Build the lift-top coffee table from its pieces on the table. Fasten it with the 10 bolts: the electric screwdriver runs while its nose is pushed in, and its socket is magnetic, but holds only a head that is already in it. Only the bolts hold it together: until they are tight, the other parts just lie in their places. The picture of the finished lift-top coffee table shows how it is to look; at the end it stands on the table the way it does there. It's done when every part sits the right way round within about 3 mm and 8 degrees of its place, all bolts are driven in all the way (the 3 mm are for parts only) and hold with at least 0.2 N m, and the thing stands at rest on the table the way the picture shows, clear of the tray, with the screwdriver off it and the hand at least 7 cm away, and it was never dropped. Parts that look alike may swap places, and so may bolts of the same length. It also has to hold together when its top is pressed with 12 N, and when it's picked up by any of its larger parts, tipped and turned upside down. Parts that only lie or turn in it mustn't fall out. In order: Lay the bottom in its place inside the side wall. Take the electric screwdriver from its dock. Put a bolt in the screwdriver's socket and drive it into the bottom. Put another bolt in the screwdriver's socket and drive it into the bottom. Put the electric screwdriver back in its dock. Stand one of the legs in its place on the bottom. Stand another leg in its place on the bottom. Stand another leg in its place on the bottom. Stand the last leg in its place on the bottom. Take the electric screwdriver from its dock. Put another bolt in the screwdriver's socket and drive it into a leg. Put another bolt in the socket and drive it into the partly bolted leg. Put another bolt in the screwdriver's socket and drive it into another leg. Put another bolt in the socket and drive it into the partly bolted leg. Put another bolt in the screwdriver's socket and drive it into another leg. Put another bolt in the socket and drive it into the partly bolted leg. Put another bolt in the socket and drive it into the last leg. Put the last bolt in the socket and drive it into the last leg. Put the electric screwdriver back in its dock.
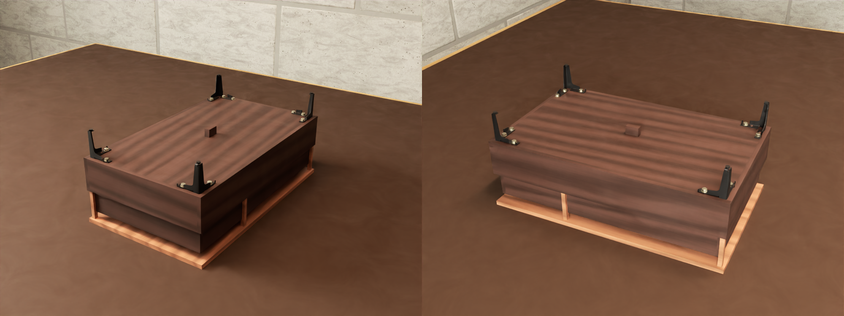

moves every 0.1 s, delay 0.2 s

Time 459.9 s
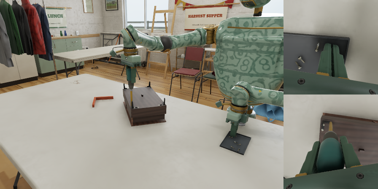C521 R487570474499600498445501583034e533531527 L607627438500600500575500566001e677574420

hold
hold
hold
hold
hold
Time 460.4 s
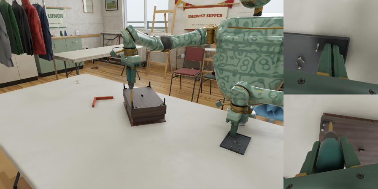C521 R487570474499600498445501583034e533531527 L607627438500600500575500566001e677574420

hold
R501504500
hold
hold
hold
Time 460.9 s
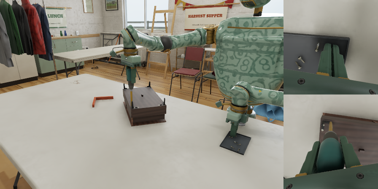C521 R488570474499600499445500583034e533531527 L607627438500600500575500566001e677574420

hold
R500504500
hold
hold
hold
